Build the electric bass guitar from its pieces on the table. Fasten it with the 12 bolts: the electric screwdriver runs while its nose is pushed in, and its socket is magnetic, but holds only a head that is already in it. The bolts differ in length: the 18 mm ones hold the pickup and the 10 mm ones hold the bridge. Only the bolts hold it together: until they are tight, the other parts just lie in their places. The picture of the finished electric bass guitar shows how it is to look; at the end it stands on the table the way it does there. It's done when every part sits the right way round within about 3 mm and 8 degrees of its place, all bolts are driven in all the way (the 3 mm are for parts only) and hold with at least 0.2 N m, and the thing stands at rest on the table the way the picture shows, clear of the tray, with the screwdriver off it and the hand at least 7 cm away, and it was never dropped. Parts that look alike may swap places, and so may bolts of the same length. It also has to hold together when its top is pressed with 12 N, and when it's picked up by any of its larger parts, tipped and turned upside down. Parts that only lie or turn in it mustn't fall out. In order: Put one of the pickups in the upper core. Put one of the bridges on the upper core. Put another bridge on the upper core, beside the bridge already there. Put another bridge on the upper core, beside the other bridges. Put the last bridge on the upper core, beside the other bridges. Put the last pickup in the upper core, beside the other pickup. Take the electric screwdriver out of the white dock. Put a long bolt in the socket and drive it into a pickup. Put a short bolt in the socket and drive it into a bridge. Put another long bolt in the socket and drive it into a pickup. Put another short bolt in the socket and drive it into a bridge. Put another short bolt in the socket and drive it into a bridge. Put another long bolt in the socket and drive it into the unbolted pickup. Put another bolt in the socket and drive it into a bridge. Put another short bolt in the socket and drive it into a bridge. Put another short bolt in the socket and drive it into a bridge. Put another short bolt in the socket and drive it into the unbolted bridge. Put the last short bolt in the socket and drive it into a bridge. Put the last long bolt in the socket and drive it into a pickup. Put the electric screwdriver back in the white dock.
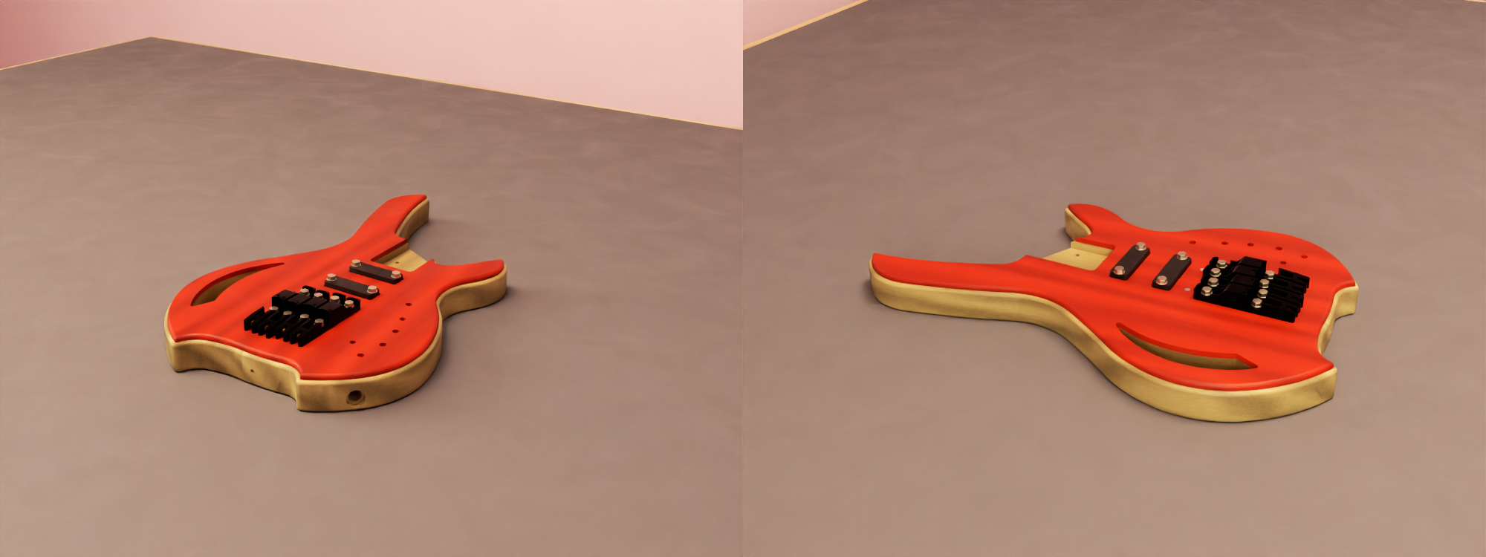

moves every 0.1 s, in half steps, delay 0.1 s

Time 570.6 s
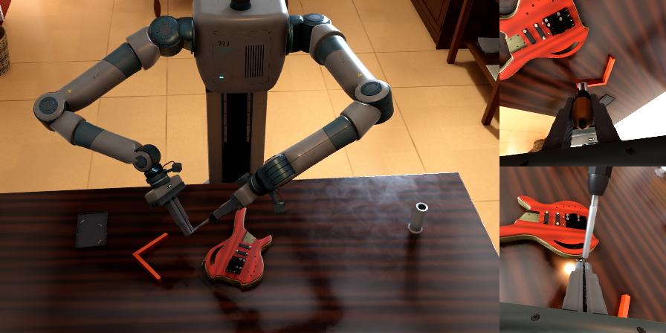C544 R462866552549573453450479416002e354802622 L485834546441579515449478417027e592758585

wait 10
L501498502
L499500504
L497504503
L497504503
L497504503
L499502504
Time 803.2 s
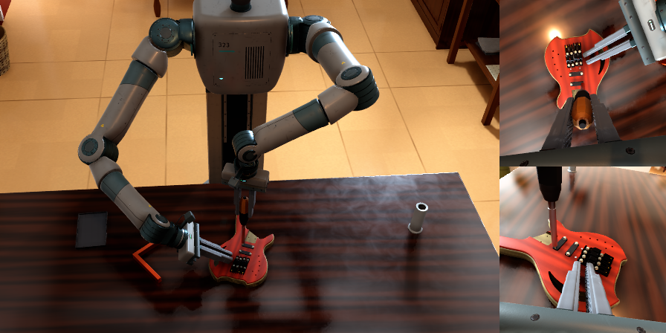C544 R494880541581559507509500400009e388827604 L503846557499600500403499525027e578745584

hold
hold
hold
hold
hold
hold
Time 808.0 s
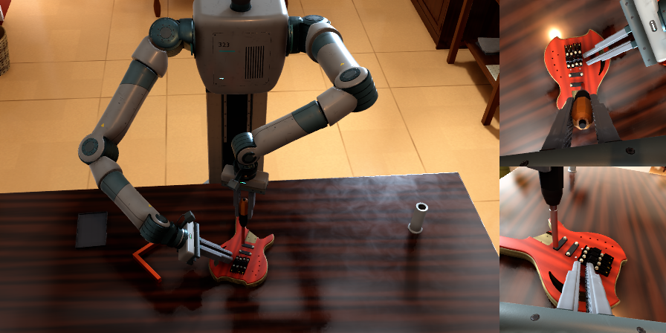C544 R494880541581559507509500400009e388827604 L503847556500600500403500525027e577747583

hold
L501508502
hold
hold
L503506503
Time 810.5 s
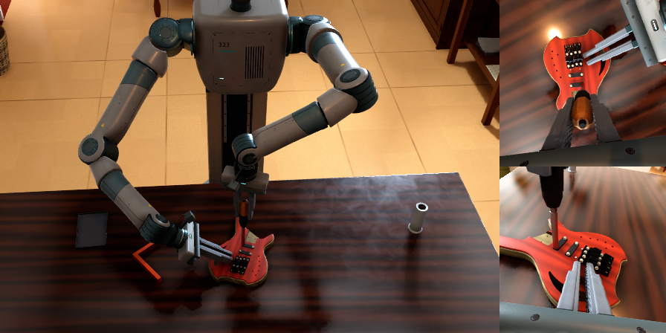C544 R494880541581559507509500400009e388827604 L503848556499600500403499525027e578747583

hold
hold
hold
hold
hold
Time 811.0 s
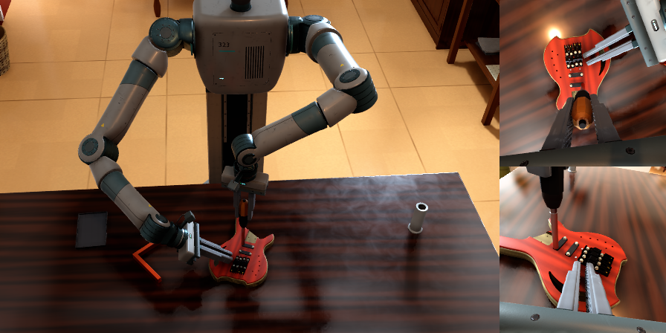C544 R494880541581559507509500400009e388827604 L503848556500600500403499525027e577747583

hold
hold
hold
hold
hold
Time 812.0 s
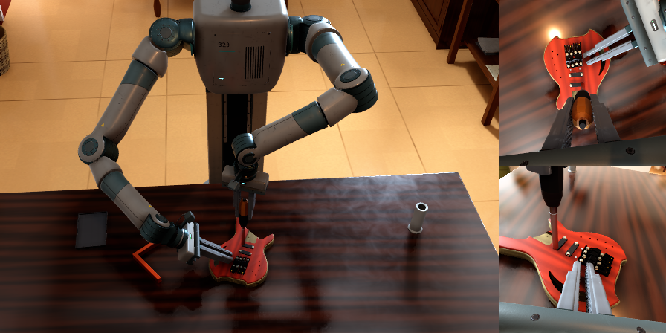C544 R494880541581559507509500400009e388827604 L503848556499600500403499525027e578747583

hold
hold
hold
hold
hold
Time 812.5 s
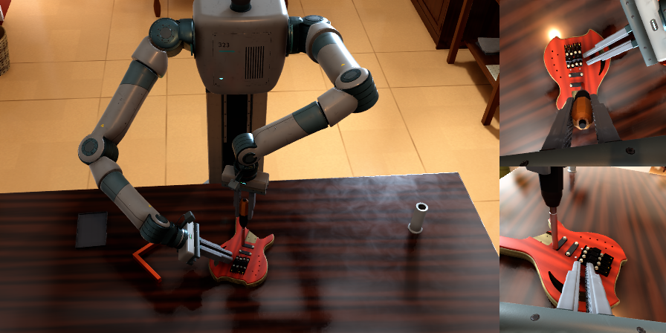C544 R494880541581559507509500400009e388827604 L503848556499600500403499525027e578747583

L501496502
L503480503e496488501
L505456503
L533438508500506500500
L568436515500512500500
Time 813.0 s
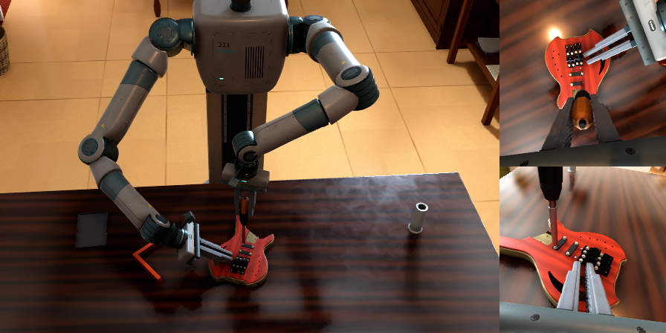C544 R494880541581559507509500400009e388827604 L504842556499600500403499526027e579743585

R497486503 L604448522500516500500
R492464500 L620458524500516500500
R484434498 L626468525500516500500e612482546
R474412498 L628474526500518500500
R467396500 L630478526502518499500
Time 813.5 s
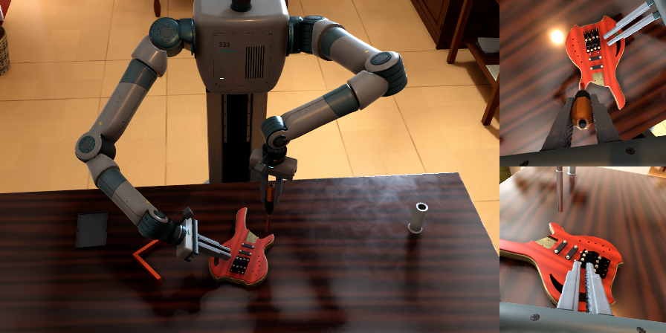C544 R491872541580559507509500400009e385822603 L528834560499600499407499537027e602737594

R465390500500500500535 L630478526502518499500
R465388500 L628478526500518498500e603498567
R467390500 L628478526500518500500
R471400501 L632478525500518500500
R477416502 L634478525500518500500e597508582
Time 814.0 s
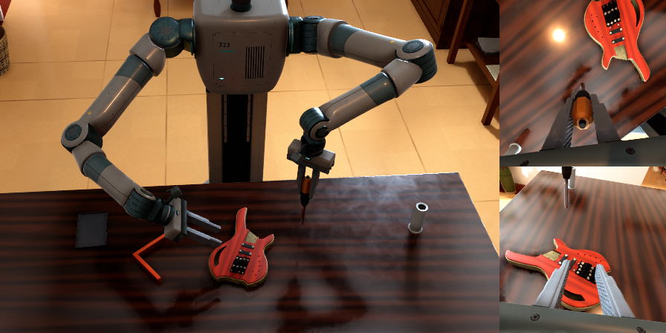C544 R484850540580559506508500400044e376812603 L555830565499600500413499549027e625737609

R487444503 L632480525500518498500
L628480526500518498500
L628480526500516498500
R500496502 L630480524500516500500e572518590
L632480525500518500500
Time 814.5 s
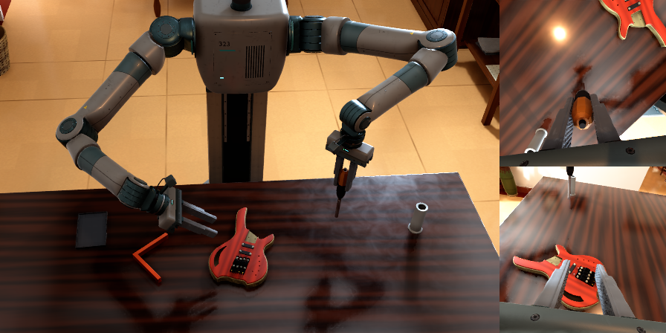C544 R482843540580559507509500400044e375808602 L582826570499600500420499560027e644740628

L631480527500518500500
L631480527500518498500
L630480524500518498500
L632480525500518498500e538524578
L632478525500518498500
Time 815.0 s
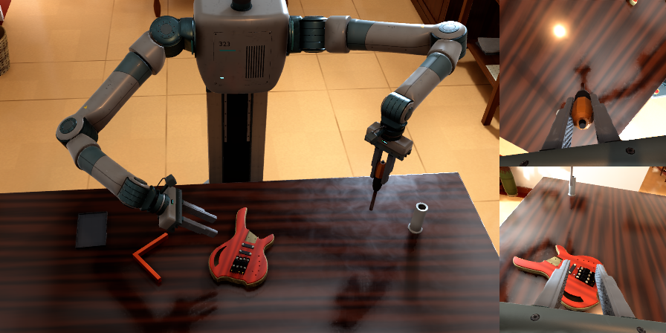C544 R482843540580559507509500400044e375809602 L610823575499600500429499570027e656746647

L632476525500516498500
L630478524500516500500
L627484521500516500500
L622490522500518498500e515520547
L600504519500516498500
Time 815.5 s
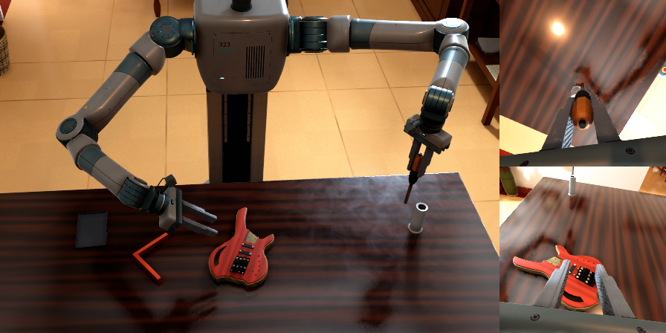C544 R482843540580559507509500400044e375809602 L638820579498600500438499578027e662752662

L573520514
L539524510500506498500
L517516504
hold
hold
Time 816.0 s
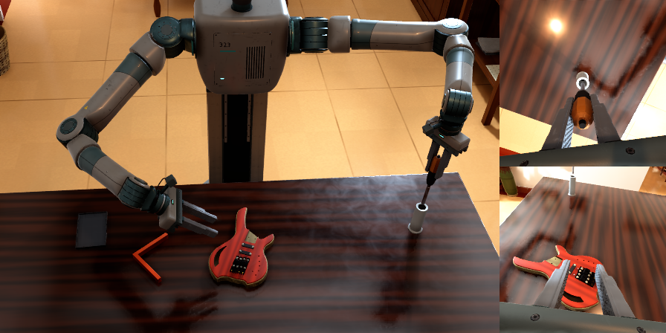C544 R482843540580559507509500400044e375809602 L648824581499600500442499581027e663755665

hold
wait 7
L497500503
L497508505
L497522505
L499538504
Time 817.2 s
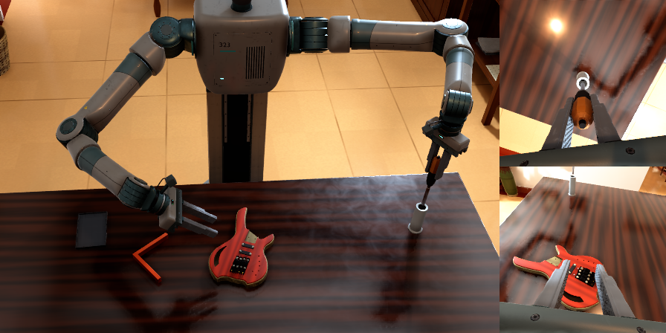C544 R482843540580559507509500400044e375809602 L647825581499600500442499581027e663755666

L499554504
L499566504
L499572504
L499572504
L499566504
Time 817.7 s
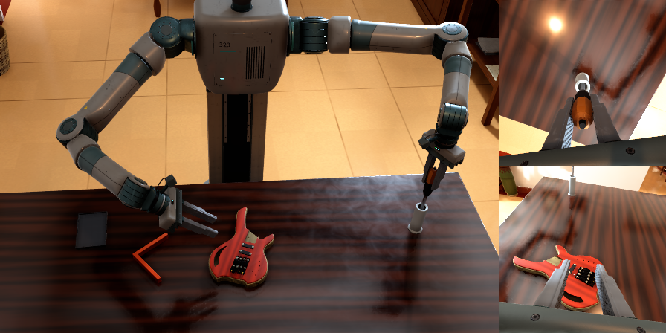C544 R482843540580559507509500400044e375809602 L648839581499600500442499581027e663759665

L497556503
L498542501
L498528501
L498518501
L498512501
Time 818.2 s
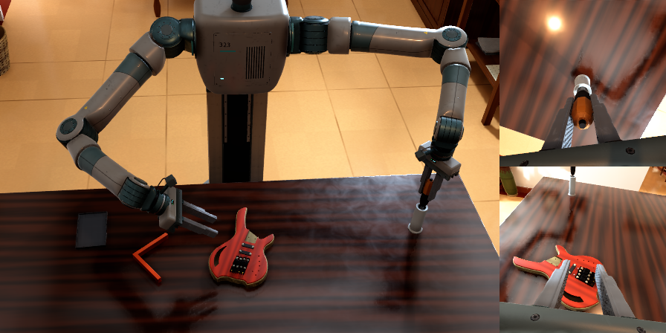C544 R482843540580559507509500400044e375809602 L648849582499600500442499581027e663761663

L498508501
L500508502
L500508502
L500508502
L498506501
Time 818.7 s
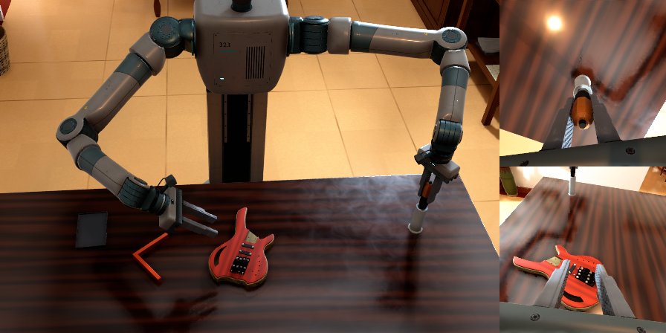C544 R482843540580559507509500400044e375809602 L648852581499600500442499581027e663762663

L499504504
L499504504
hold
hold
hold
hold
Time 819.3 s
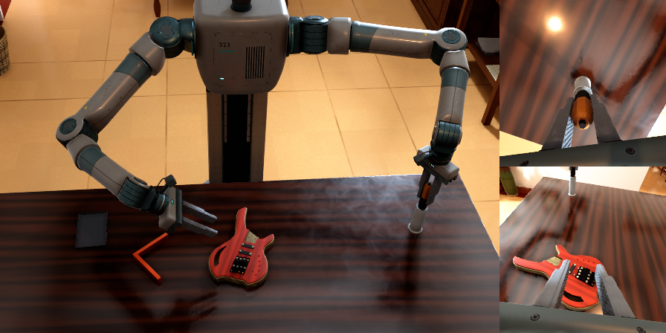C544 R482843540580559507509500400044e375809602 L648853581499600500442499581027e663762663

hold
hold
L501500504500500500533
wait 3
L498490501
L498470501
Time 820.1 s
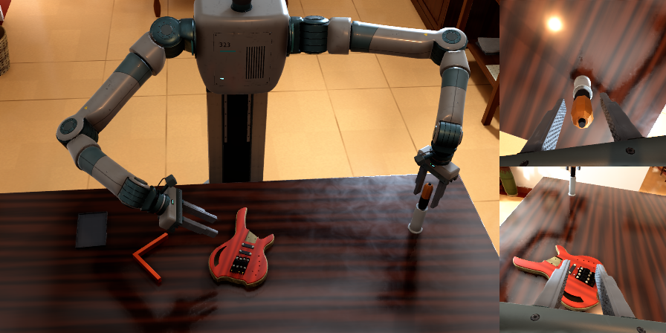C544 R482843540580559507509500400044e375809602 L648853582499600500442499581060e663762663

L498446501
L500422502
L499404504
L499396504
L497398503
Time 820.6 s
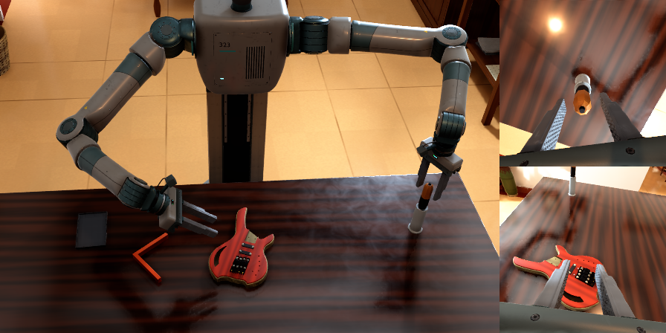C544 R482843540580559507509500400044e375809602 L648840582499600499442500581060e664760666

L498412501
L498434501
L500460502
hold
hold
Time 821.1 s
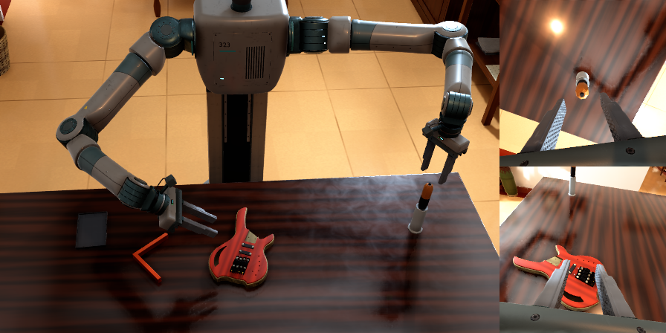C544 R482843540580559507509500400044e375809602 L648826582499600500442499581060e663758667

hold
L498498501
hold
hold
hold
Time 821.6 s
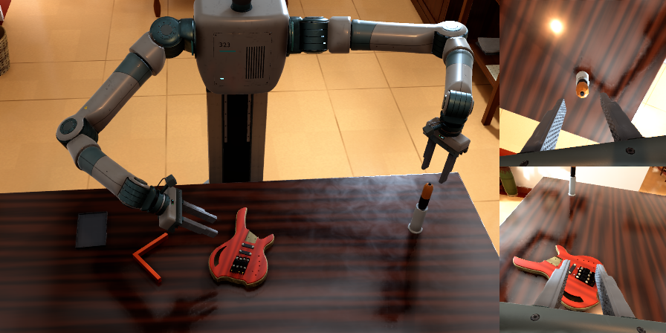C544 R482843540580559507509500400044e375809602 L648825582499600500442499581060e663758666

hold
hold
hold
hold
hold
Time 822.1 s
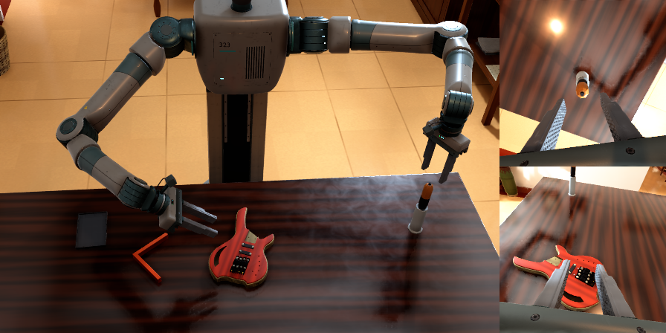C544 R482843540580559507509500400044e375809602 L648825582499600500442499581060e663758666

done
